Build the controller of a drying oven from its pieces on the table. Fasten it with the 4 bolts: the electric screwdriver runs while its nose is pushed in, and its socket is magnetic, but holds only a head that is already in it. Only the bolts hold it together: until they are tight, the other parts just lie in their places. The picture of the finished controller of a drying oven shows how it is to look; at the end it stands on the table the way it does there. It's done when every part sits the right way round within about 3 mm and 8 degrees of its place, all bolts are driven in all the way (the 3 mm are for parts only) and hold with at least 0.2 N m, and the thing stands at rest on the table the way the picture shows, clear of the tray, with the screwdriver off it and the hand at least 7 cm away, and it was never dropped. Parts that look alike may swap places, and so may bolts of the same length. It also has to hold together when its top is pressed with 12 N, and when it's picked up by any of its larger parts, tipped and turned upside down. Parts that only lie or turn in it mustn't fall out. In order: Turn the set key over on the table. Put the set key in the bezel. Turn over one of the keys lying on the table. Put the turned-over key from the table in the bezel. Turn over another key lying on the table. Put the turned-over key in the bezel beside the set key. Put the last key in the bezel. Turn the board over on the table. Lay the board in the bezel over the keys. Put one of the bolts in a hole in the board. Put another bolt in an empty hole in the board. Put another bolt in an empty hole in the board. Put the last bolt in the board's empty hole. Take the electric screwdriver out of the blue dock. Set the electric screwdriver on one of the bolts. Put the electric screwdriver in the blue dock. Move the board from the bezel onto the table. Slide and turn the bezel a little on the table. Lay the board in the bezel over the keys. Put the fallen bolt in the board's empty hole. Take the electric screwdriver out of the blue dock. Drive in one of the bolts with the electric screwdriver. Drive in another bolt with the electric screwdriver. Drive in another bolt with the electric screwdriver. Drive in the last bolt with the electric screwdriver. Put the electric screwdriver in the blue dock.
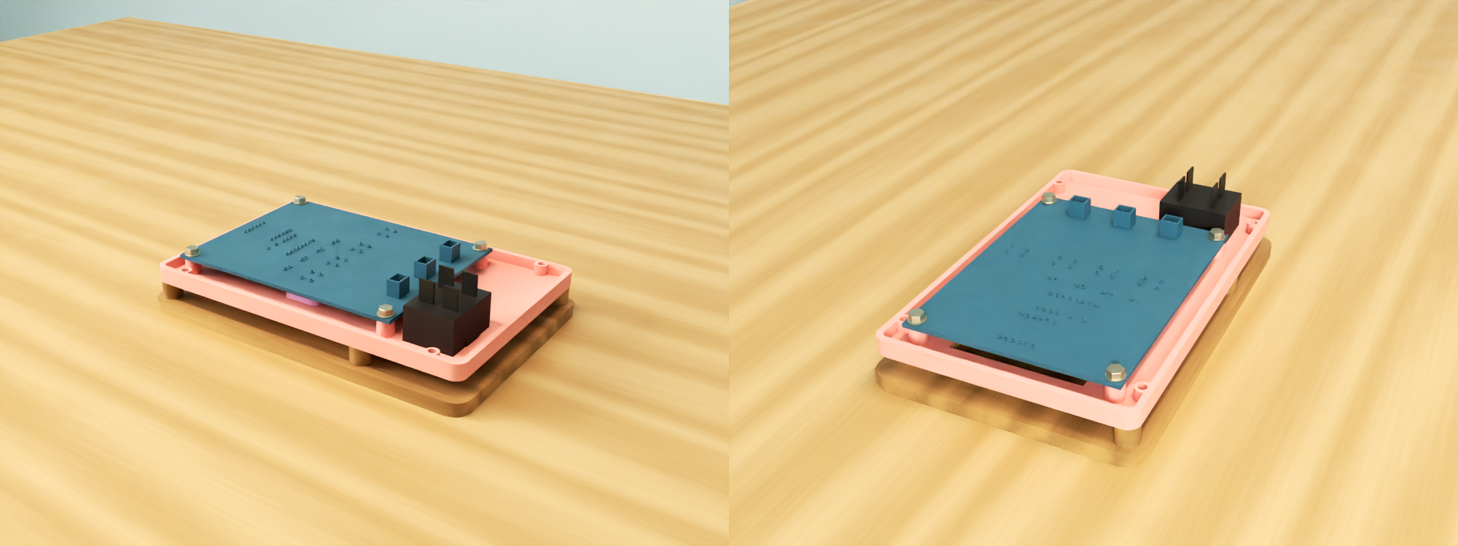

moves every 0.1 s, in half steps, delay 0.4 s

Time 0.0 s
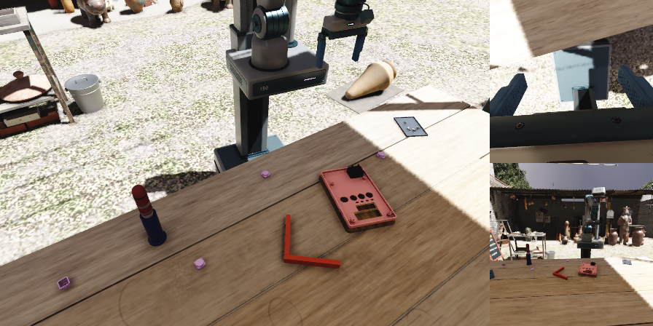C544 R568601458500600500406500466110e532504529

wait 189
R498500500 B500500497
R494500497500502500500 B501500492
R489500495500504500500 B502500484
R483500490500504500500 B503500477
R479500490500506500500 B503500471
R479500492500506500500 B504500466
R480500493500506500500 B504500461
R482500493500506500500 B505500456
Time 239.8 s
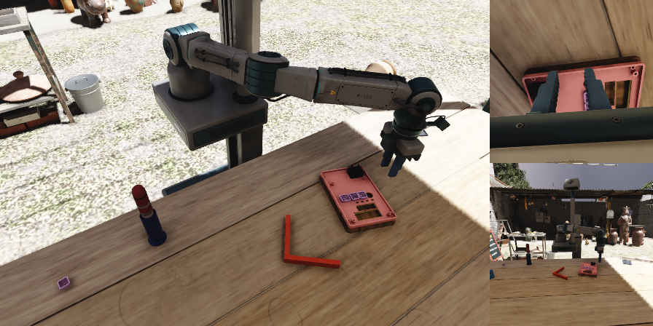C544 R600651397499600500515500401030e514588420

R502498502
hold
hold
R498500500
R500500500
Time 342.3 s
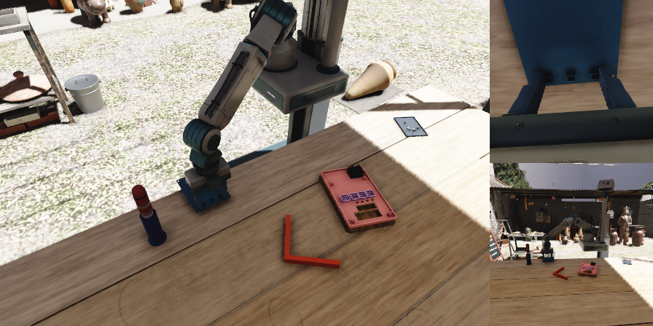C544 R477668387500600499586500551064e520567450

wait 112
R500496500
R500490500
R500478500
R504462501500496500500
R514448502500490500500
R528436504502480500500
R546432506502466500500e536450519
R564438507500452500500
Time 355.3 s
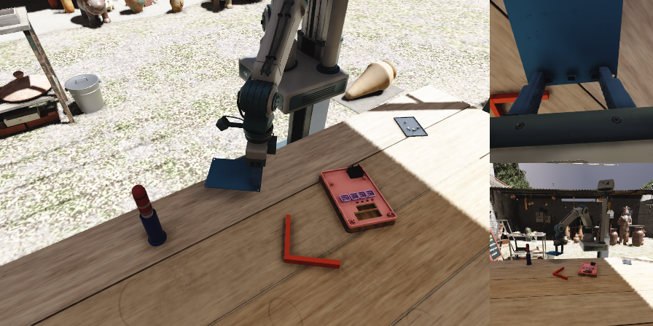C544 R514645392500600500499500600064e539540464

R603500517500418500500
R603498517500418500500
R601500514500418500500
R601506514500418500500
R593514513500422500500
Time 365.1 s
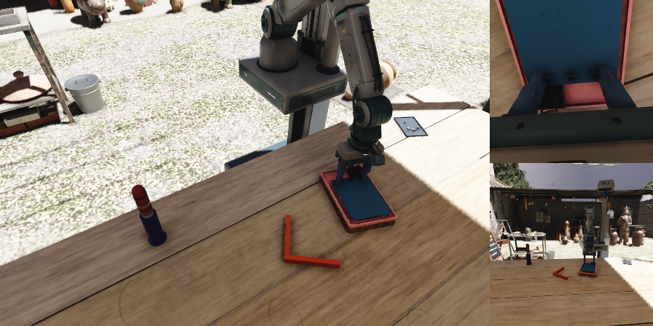C544 R576662400500600500402500481064e555545464

R500502500
R500502500498500502507
R500502500
R500502500502500500500
R500502500
R500502500504500501500
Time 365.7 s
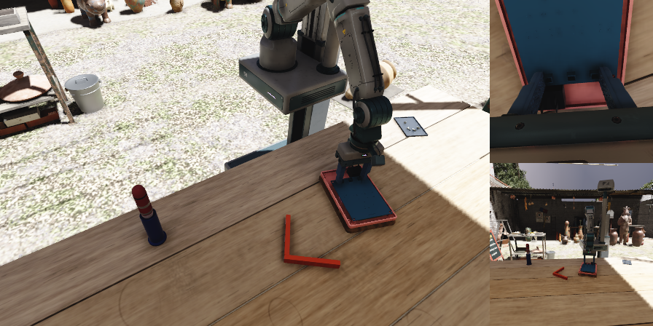C544 R576663400500600499402500481065e556545464

R500500500
R500500500504500501500
hold
R500500498504500503500
hold
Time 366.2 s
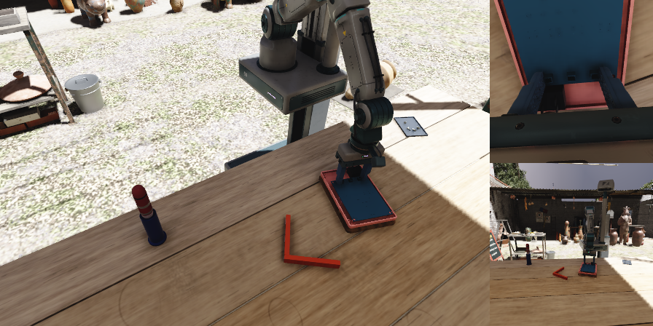C544 R577663400500600501402500481065e556546463

R500500498502500500500
hold
hold
hold
R500500500
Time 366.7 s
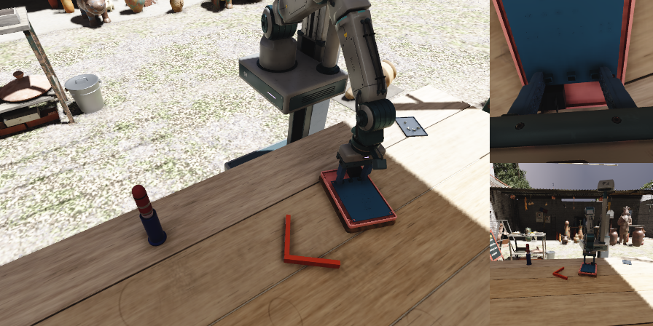C544 R577663400499600504402500481065e556548462

hold
hold
hold
hold
hold
hold
hold
hold
hold
hold
hold
hold
hold
hold
hold
hold
hold
hold
hold
hold
hold
hold
hold
hold
hold
hold
hold
hold
hold
hold
hold
hold
hold
hold
hold
hold
hold
hold
hold
hold
hold
hold
R498498500
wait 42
R500500500500500500514
R500500500500500500509
hold
hold
hold
hold
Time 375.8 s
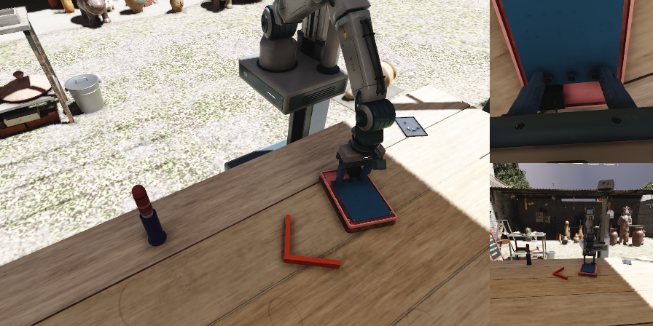C544 R576663400499600504402500481077e556548462

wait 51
R500496500
R500490500
R496478501500502500500
R489466507
R474454514500506500500
R460446525500510500500
R445444533498514500500
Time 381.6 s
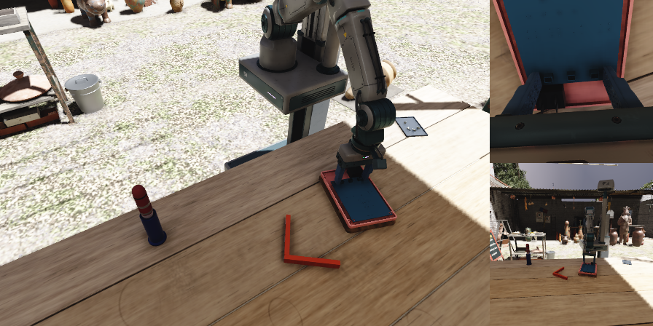C544 R576662400499600504402500481074e555546463

R432446537498516500500
R424448540500518500500
R419448543500518500500
R419448543500518500500
R420450539500518500500
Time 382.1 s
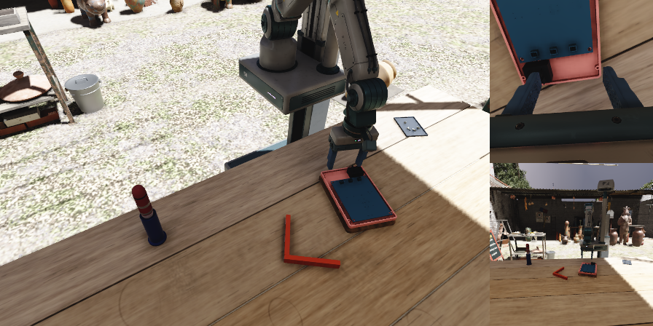C544 R566649406499600503401500490074e548533472

R420452539500518500500
R419452541500518500500
R419450543500518500500
R417448541500518502500
R418446539500520502500
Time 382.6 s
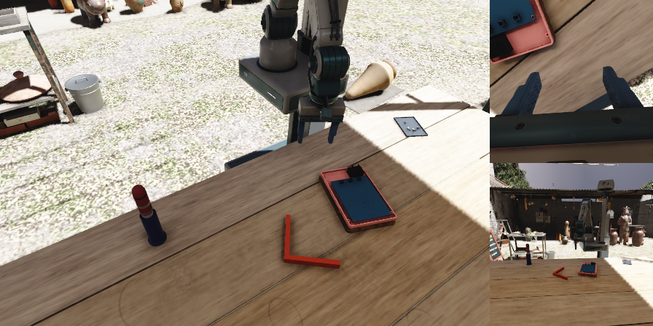C544 R545635416500600502400500507074e538520485

R421448541500520500500
R423448542498518500500
R423448542500518500500
R426450538500516502500
R433458533500514502500
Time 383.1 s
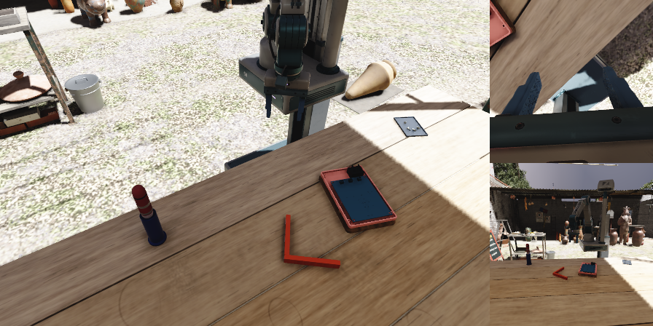C544 R523621428500600501403500524074e531511500

R448468527500512500500
R465478519500508500500
R482488510500504500500
hold
R498498500
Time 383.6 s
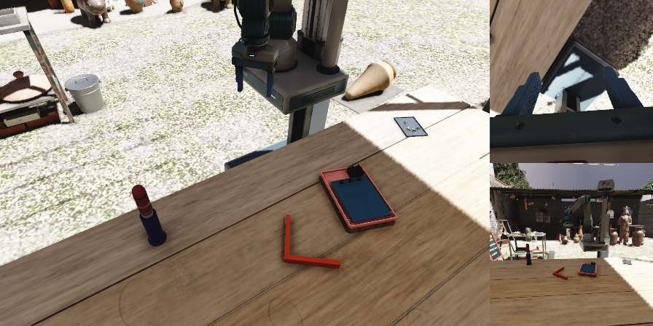C544 R506609437500600500407500537074e528507511

hold
hold
hold
hold
B504500500
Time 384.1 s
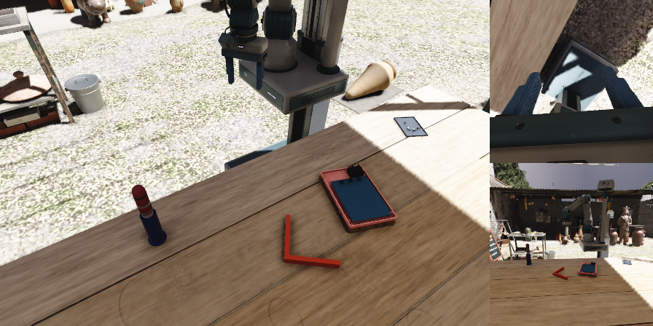C544 R501606440500600500409500541074e527506513

B511500500
B520500500
B528500499
B536500499
B544500499
B551500499
R496502499 B557500499
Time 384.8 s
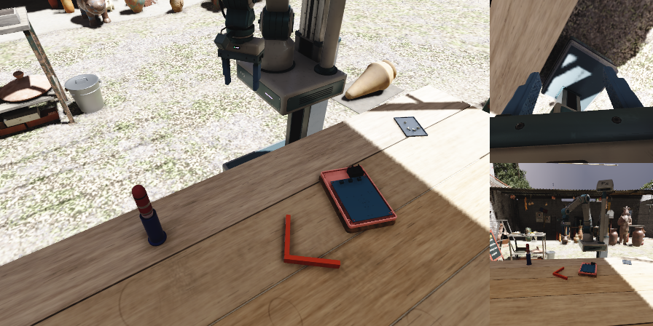C544 R496606437500600500409500541074e520506509

B561500499
B565500499
B569500499
B571500499
R500500500 B572500499
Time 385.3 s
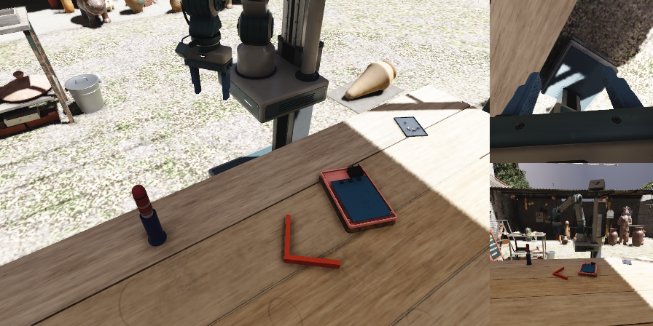C544 R473606424500600500409500541074e496506496

B572500499
B571500499
B568500499
B565500499
B561500500
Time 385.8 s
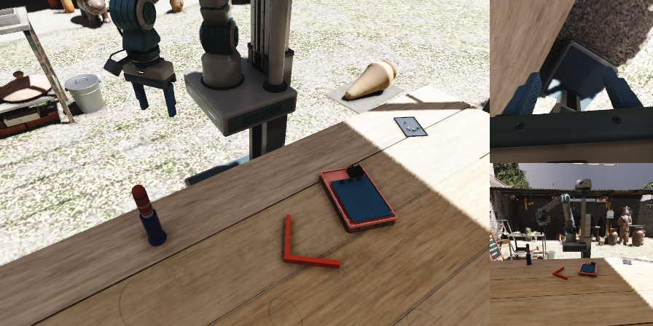C544 R440606405500600500409500541074e463506477

B556500500
B550500500
B543500499
B536500499
B528500500
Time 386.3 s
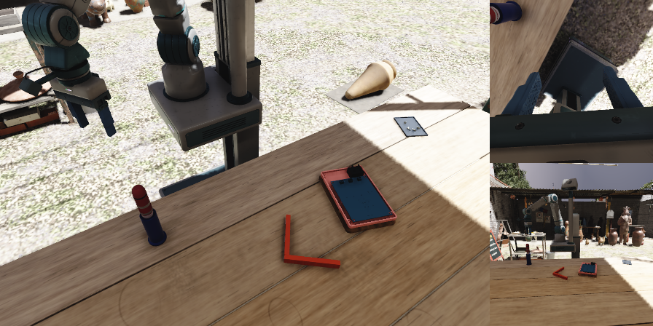C544 R412606390500600500409500542074e439506463

B519500500
B510500500
B501500502
R506498499 B491500508
R515498496500498502500 B481500517
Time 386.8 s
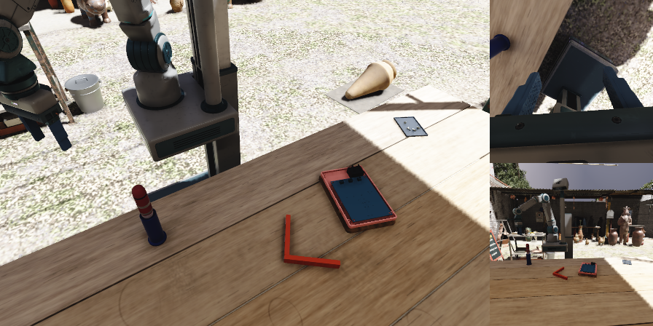C544 R392606379500600500409500542074e420506452

R527498492500494502500 B470499527
R534500489500492500500 B460499535
R534500490500492500500 B452498541
R528498493500492500500 B445498547
R526498494500494500500 B439497553
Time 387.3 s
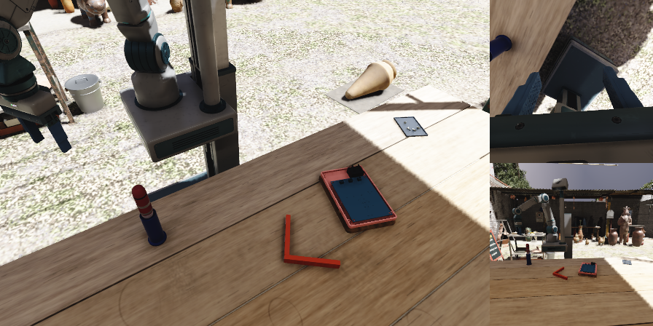C544 R397606378500600500408500540074e422506452

R524500496500496500500 B434497555
R520500498500496500500 B432496557
R511500500 B432496557
R504500502500498500500 B433496557
R497500501 B435497553
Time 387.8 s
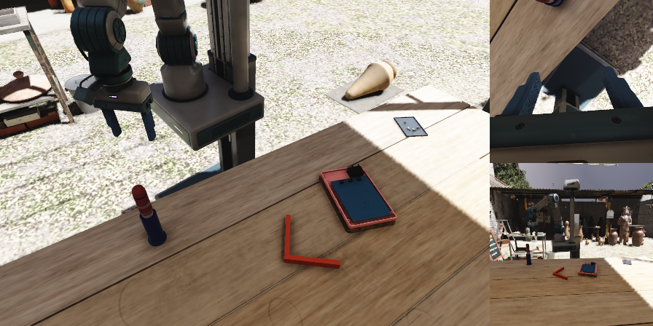C544 R450606388500600500401500515074e458507468

R493500501 B439497549
R487500499498504499500 B446497545
R482500498 B454498539
R475500498500504500500 B462498530
R469500495500506500500 B471499522
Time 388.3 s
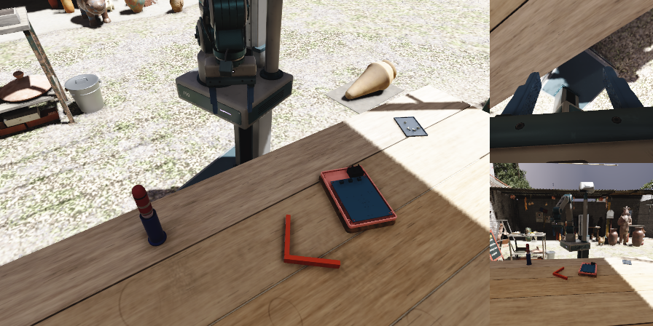C544 R501606414500600500400500493074e490507493

R468500496500508500500 B482499514
R465500493501508498500 B493499505
R468500492501508498500 B500499505
R485500496500504500500 B504499513
R510500503500498500500 B505500525
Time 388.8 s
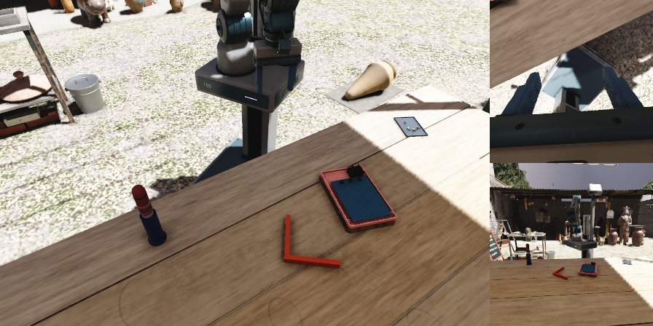C544 R522606433500600500401500485074e502506510

R529500505500492500500 B507500537
R536500507500490500500 B508500545
R533500508500492500500 B510500553
R529500511500492500500 B511500560
R527500510500492500500 B513500566
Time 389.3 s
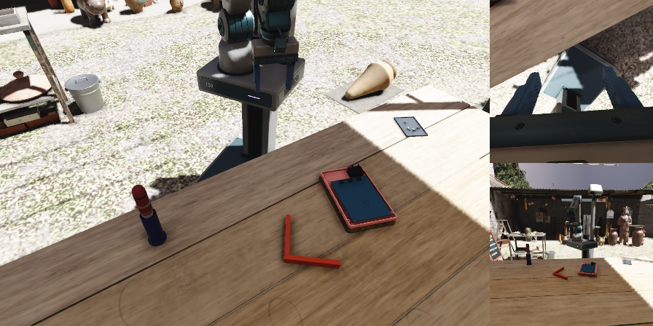C544 R521606433500600500401500485074e502506509

R523500511500494500500 B514500572
R522500511500494500500 B515501578
R519500513500494500500 B516501583
R518500513500496500500 B517501585
R509500509500496500500 B517501586
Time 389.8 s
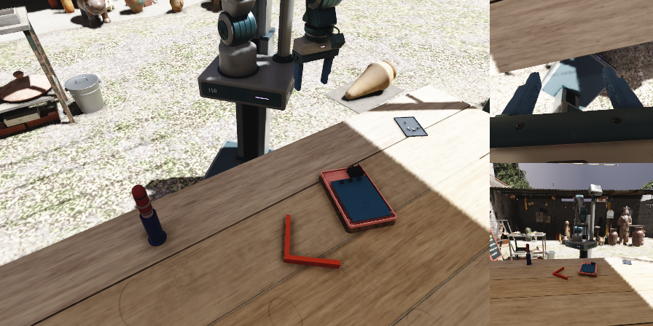C544 R549606438500600500409500459074e509506505

R505500506 B517501588
R504500505e507500506 B517501587
B516501585
R499500496 B515501581
R494498491500502500500 B515501577
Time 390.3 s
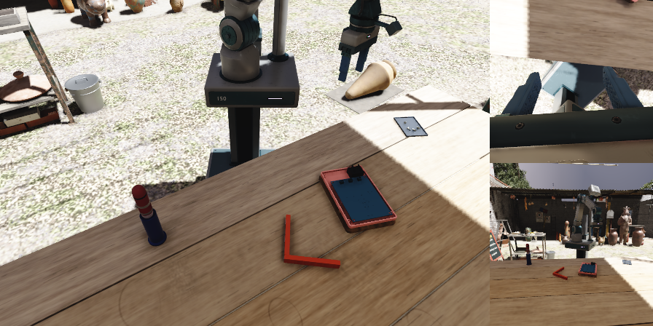C544 R582606454500600500430500428074e521507502

R492498487500504500500 B514501571
R490500483500506500500 B513501564
R489500482500506500500 B511501556
R490500478500506500500 B510501548
R489500474500506500500 B508500539
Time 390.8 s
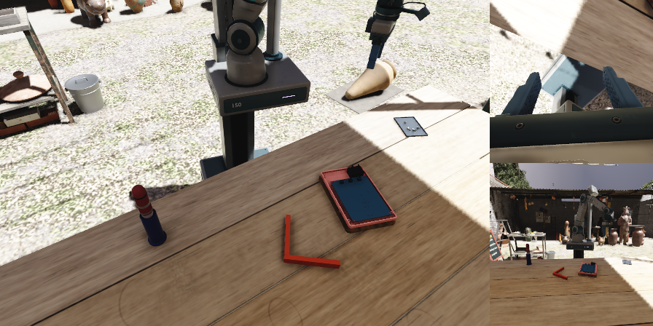C544 R602606473500600500453500412074e531507503

R488500469500508500500 B506500529
R487500467500510500500 B504500519
R488500466500510500500 B502500509
R489500464500508500500
R488498470500506500500
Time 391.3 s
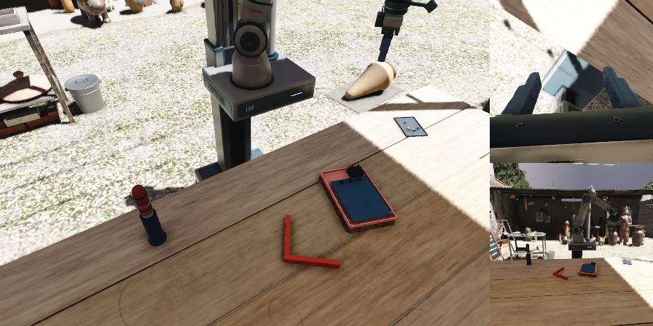C544 R610606482500600500464500407074e535506503

R491498480500506500500
R495500489
hold
hold
hold
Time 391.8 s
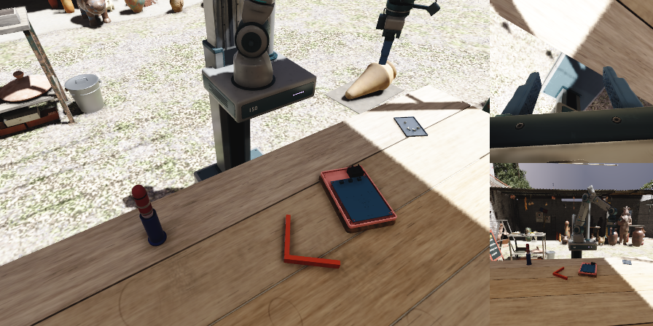C544 R609606476500600500460500408074e535506502

hold
R500500502
hold
R500500500
hold
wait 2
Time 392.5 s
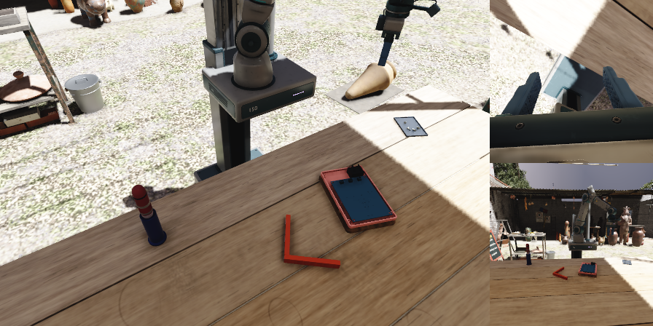C544 R608606475500600500458500409074e535506502

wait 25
R500502498500502500460
R506508499501508504460
R514516500505518509460
R524530501510532516483
R530542502513546520500
R536554501519558523500
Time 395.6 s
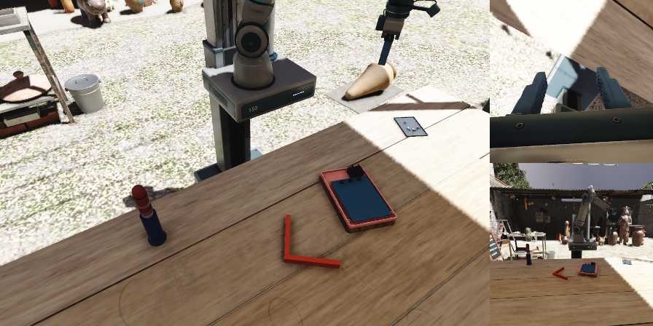C544 R609607475499600501456500410034e536507501

R540560502525566524500
R542562502529568522500
R542562504532568517500
R540562506535568513500
R540560506535568509500
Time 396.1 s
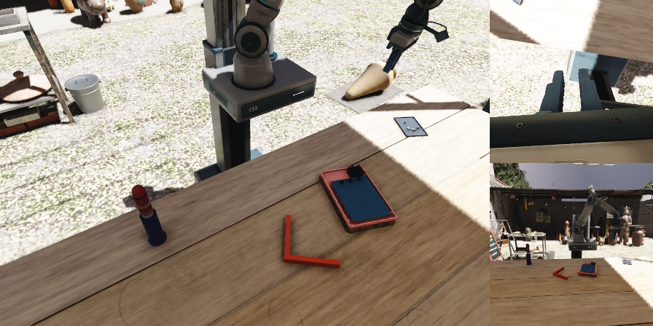C544 R617619475485597520421500438017e557517496

R544562504536568503500
R546562504536570499500
R546562506537570495500e517540448
R545562508536570489500
R544560506532570484500
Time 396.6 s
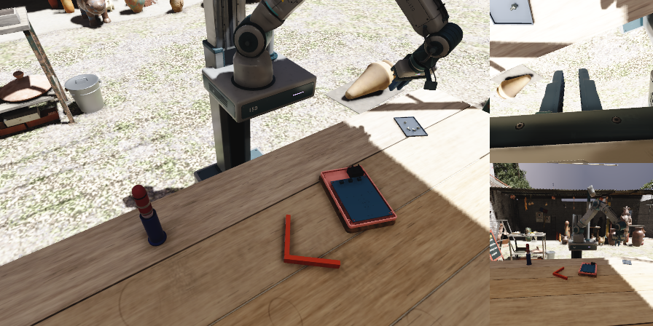C544 R628636477498583555400500497017e572531483

R542558504531568482500
R536558503525560481500e504544446
R530556502519552482500
R520546501512538486500
R512536500508526489500
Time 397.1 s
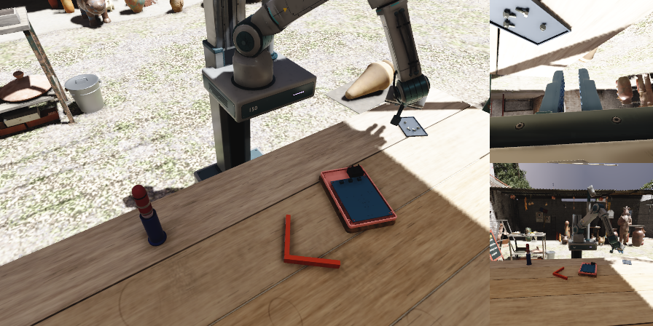C544 R640652479545560566418499557017e575542467

R506524501
R502514502500504498500
R500504500
hold
hold
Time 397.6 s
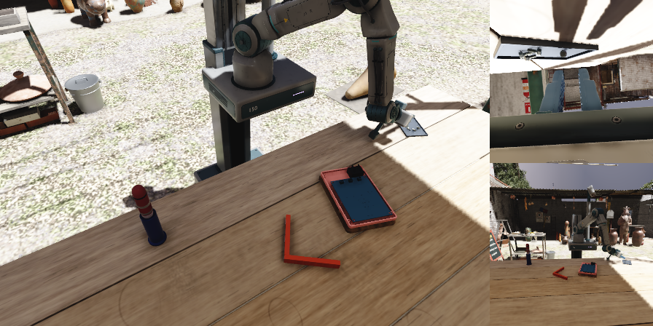C544 R646663480569547555439499579017e577553459

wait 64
R500500498
R502500498
R505500497
R506502497
R506504497500502500500
R506504499
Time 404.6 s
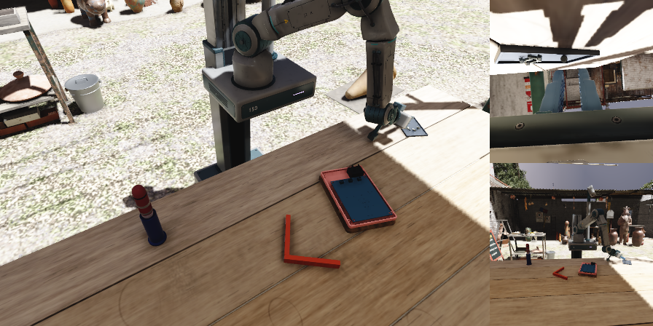C544 R646664480570547554439499579017e577553458

hold
hold
hold
hold
hold
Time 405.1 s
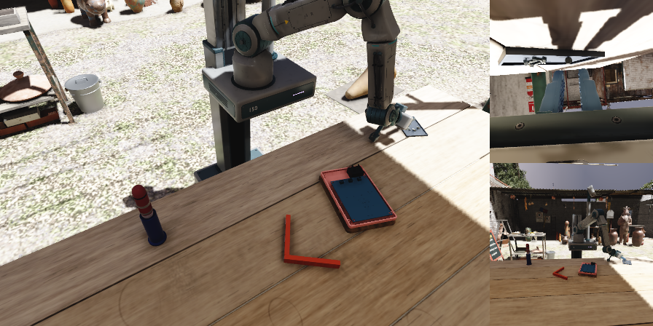C544 R648665479570547554440499580017e578554458

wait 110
R500500500500498500496
R502502500500496500500
R506504503500492500500
R509508505500488498500
R509510507500484498500
R509512507500484500500
R509512507500486500500
R505512505500492500500
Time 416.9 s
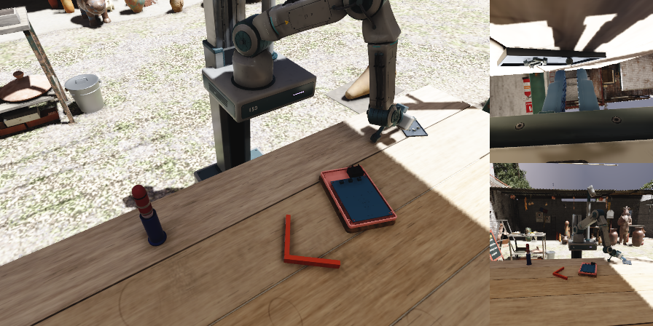C544 R648665479568547556436500577013e579556458

R502510502500496500500
R502506502
hold
hold
R498504500500500500487
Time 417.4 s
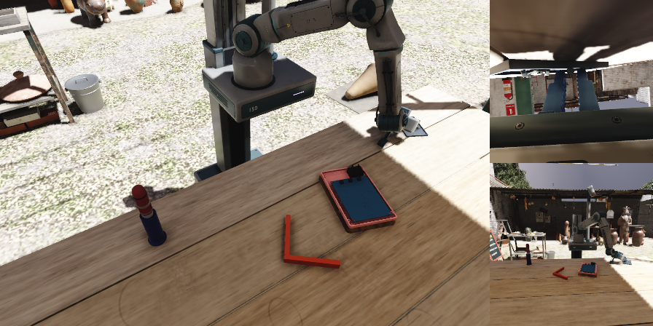C544 R650668481561547564428500569013e581561458

hold
hold
hold
hold
hold
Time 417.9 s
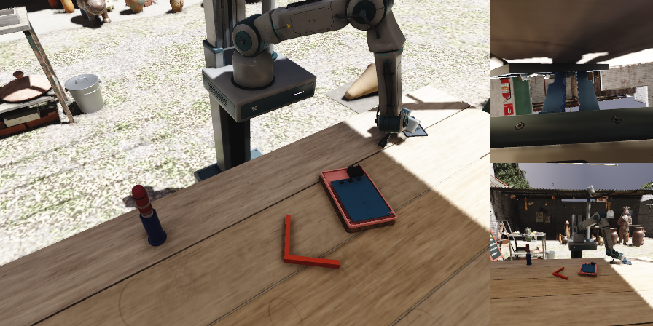C544 R651669481561546564427500569008e582561458

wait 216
R500502500
R500500500500500500500
R500500500500500500514
R500500500500500500505
hold
hold
hold
hold
hold
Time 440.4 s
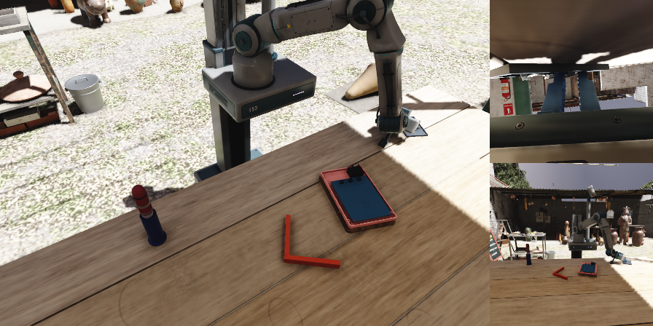C544 R651669481561546565427500569013e581561458

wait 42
R500500500500502500500
R498500500500504500500
R498500498500504500500
R500498498500506500500
R500498498500506502500
R498498500498504502500
R498500500498502500500
hold
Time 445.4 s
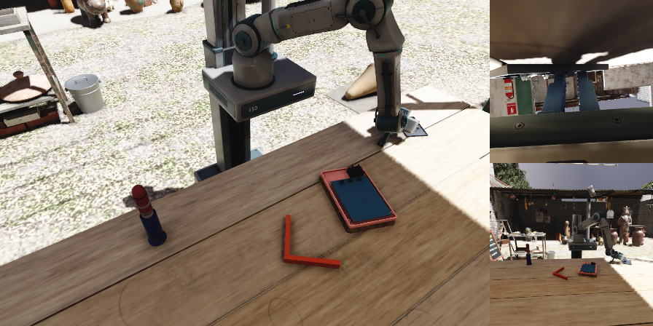C544 R651669481563546563430500571013e581561458

hold
R500498500500500500487
hold
R500500500
hold
hold
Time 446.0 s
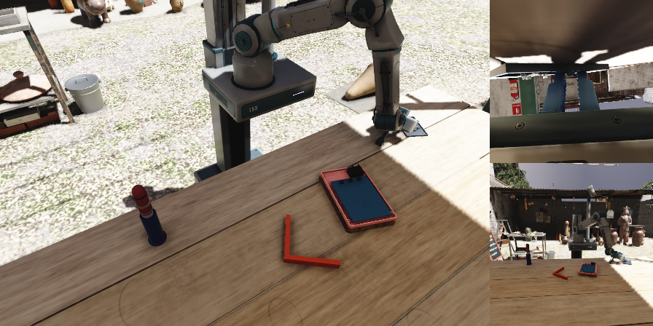C544 R650669481564547561431500573013e581560458

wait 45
E496500
E478500
E448500
E414500
E384500
E363500
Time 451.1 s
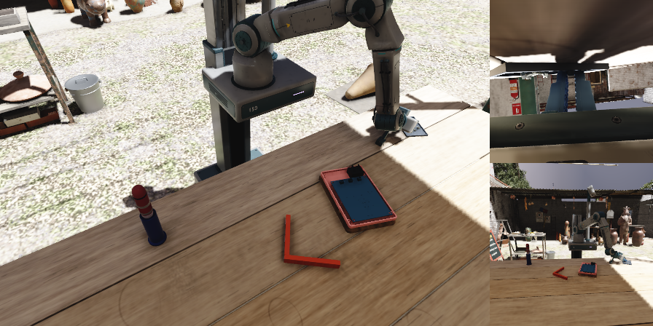C544 R650669481564547561431500573008e581560458

E352500
E353500
E366500
E391500
E425500
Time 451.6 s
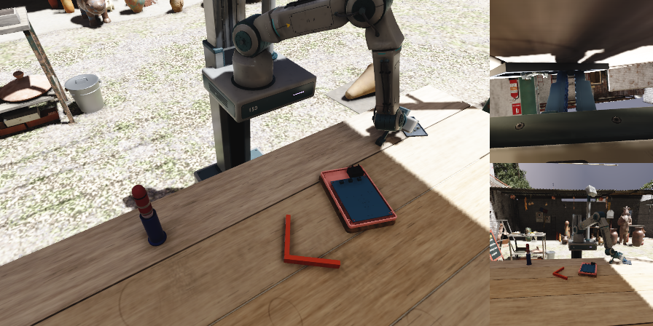C544 R650669481564547561431500573008e581560458

hold
hold
hold
hold
hold
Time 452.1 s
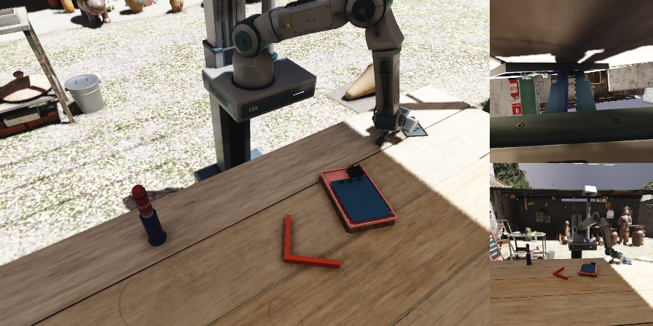C544 R650669481564547561431500573008e581560458

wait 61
R500494500
R498486499
R494470494499498502500
R487458490498492503500
R477446480493484508500e485452522
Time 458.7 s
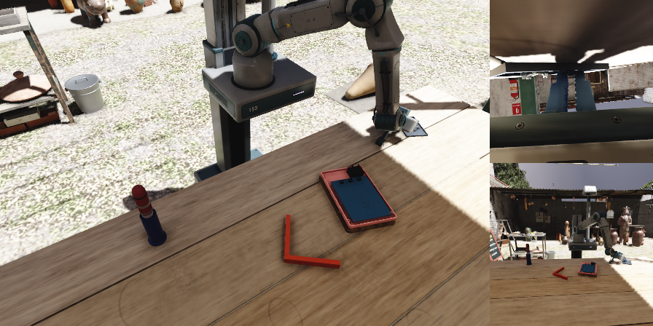C544 R650668481564547561431500573008e581560458

R465442468490476510500
R453448457483466513500
R442462445478458515500
R430476437474452517500
R424488431470450515500
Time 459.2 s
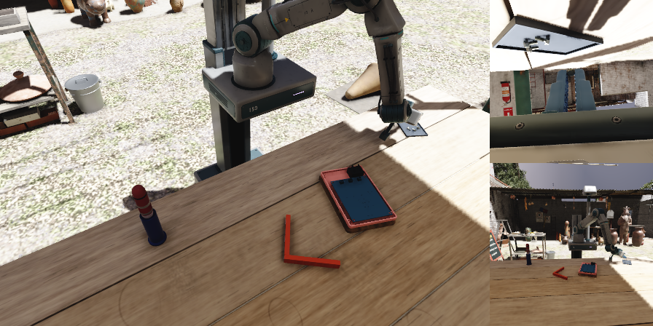C544 R647658478557551564426500567008e578552460

R422496427468448511500
R423500430467446509500e504494516
R424500431465446508500
R424500431465448505500
R421500429465448501500
